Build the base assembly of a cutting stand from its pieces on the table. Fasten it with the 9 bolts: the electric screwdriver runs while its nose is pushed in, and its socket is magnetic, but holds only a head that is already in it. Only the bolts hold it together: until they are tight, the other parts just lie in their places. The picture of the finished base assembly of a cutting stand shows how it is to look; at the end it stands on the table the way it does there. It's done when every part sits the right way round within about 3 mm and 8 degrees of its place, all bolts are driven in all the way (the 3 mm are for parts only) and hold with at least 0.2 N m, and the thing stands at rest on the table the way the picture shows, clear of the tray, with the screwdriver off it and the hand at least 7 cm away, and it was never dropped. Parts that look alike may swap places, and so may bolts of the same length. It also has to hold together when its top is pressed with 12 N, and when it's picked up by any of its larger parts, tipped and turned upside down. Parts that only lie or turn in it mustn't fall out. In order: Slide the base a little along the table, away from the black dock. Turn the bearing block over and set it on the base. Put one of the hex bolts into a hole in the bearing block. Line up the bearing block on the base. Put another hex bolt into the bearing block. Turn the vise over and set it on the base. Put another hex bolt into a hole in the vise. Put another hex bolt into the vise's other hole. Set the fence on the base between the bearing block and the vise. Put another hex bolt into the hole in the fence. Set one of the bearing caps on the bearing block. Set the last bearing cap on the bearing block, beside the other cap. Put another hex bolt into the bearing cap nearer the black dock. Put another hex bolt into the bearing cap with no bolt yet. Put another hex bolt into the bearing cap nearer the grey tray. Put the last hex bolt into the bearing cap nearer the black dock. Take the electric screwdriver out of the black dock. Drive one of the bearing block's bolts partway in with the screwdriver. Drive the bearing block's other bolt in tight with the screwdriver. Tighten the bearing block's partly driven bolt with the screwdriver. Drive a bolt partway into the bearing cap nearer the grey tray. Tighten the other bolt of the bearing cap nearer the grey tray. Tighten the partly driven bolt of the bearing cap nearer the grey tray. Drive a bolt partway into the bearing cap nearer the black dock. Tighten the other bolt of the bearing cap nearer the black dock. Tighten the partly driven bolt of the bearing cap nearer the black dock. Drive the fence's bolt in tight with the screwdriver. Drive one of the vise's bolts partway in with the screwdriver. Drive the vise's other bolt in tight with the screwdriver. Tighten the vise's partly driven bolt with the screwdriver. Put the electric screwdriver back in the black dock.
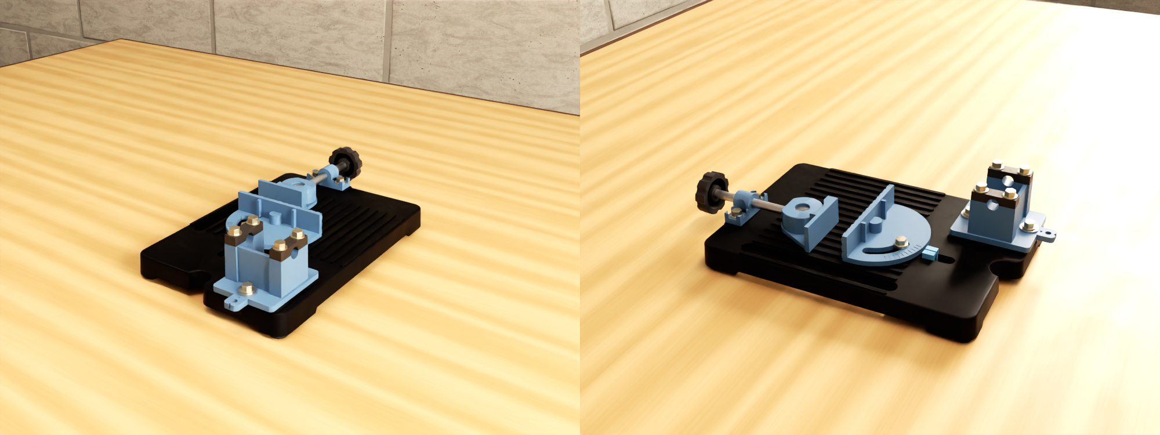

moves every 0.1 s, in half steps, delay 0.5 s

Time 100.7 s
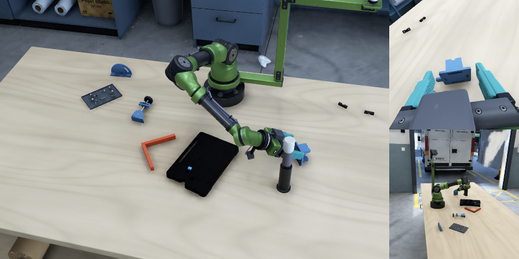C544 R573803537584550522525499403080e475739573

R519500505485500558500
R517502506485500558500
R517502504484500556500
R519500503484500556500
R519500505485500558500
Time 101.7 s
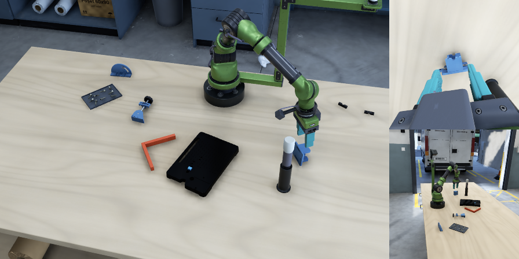C544 R581797539504600501526500403051e526707585

R510508504489500537500e554554495
R505512502493500525500e534542493
R501508502497500514500
R500504500
hold
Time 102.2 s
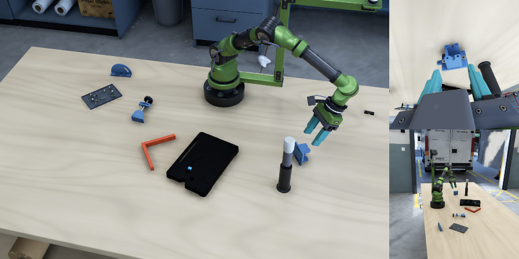C544 R586798541448585486526500403051e557721586

hold
hold
hold
hold
hold
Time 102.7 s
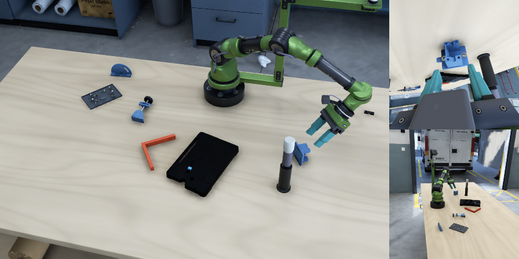C544 R588800541435574482526500403051e562727586

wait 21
R496506500
R488516498e486504482
R481526497
R478530494
R481530495
R483524496
R486518497
R490514497
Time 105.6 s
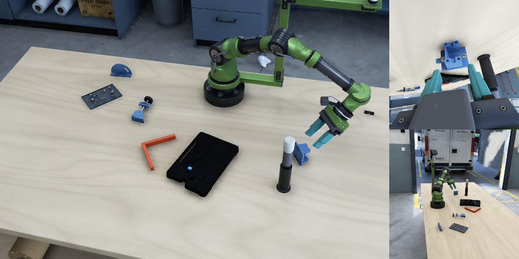C544 R586802541435574482526500403051e560727583

R495510498
hold
R497502499
R500500500500500500460
R500500500500500500460
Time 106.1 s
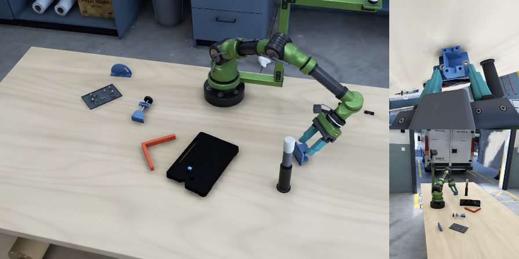C544 R581808540435574482526500403051e558728581

R500500500500500500460
R500500500500500500460
R500500500500500500490
R500500500500500500490
R500500500500500500490
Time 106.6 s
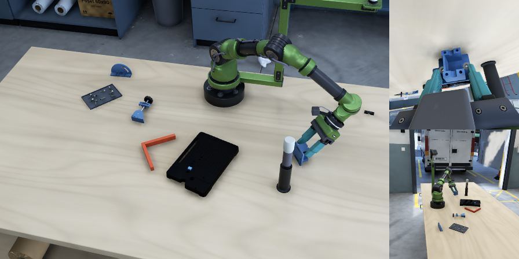C544 R581810539435574482526500403051e558729580

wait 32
R500498500
R500488500
R498472501
R497454499497504499500e487480505
R495446498496508500500
R488438496488518498500
R478434498481528497500
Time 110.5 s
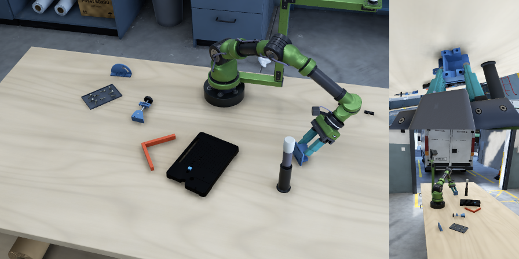C544 R581809539436574482526500404037e557728580

R467438503476538494500
R456448509472546494500
R448462516470550495500
R444476522468552496500
R442486523469552497500
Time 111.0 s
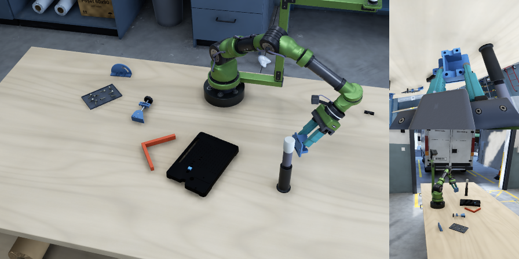C544 R578796539435575484516493402037e554723583

R443494525470550499500
R442498523470550499500
R444498521468552500500
R444498516468552502500
R444498512468550502500e471486508
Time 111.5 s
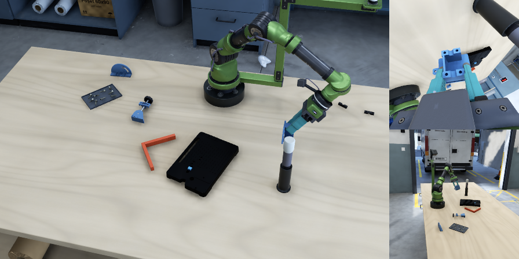C544 R563785543434575494467464413037e543710588

R447498506467550505500
R448498504468550506500
R448496499468550506500
R448496495468550506500
R449498490467550509500
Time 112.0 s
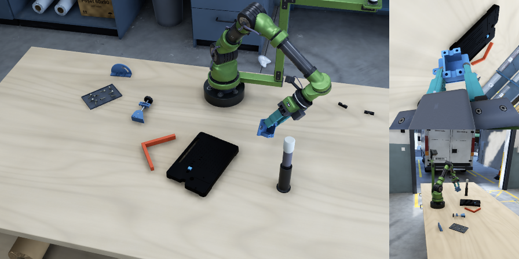C544 R549785548434575502436445447037e537705591

R450498488468550511500
R452498483468548511500
R450498477468548513500
R450498473467548515500
R452498467467548515500
